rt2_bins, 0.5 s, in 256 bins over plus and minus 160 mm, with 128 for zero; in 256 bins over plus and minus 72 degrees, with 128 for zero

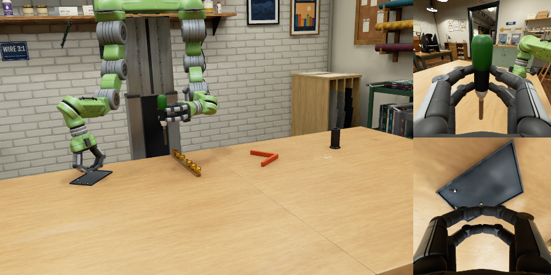R 490 -375 798, 10 19 -98, -40 91 13, 0, tips 18 -7 130, 18 6 130, -18 6 130, -18 -6 130. L 548 -97 997, 46 -89 1, -89 -46 -1, 21, tips 19 18 145, 18 -19 145, -18 -19 145, -18 18 145. Base. Camera 1858 -417 1242, -91 34 -25, 36 93 -5

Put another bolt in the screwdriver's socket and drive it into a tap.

0 132 153 132 146 129 98 255 128 128 128 128 128 128 128 128 128 128 128 128 128 128 128 128 128 128 242 128 128 128 128 128 128 128 128 128 128 128 128 128 128 128
